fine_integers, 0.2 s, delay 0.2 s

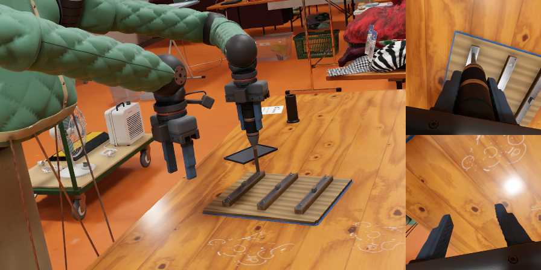R 619 -192 201, 0 0 -100, 87 -50 0, 60. L 638 223 166, 0 1 -100, 100 -10 0, 35. Camera 1190 -1274 635, -41 87 -29, 91 38 -15
61888,-19198,20120,-27197,-15724,54,6000,63760,22254,16625,-23271,-21053,-92,3471

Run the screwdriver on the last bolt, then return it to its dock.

61940,-19174,20092,-27206,-15720,50,6000,63826,22485,18192,-23259,-21057,-67,2517
